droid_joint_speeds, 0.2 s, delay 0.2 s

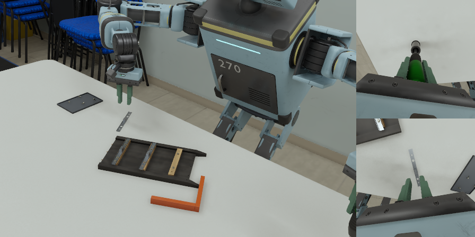R joints 122 61 -96 124 -93 86 -146, 428 -273 848, 0 0 -100, 47 -88 0, 22. L joints 132 59 -92 60 91 -99 -18, 570 546 961, 0 0 -100, -33 -94 0, 31. Torso joints 350. Base. Camera 1244 572 1461, -70 -51 -50, -63 77 8

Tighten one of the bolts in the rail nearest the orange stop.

[0.02, 0.00, 0.01, 0.00, 0.01, 0.01, 0.00, 0.80, 0.35, -0.01, -0.06, 0.31, 0.14, -0.29, 0.34, 1.00, -0.007, 0.000, 0.000, 0.00]
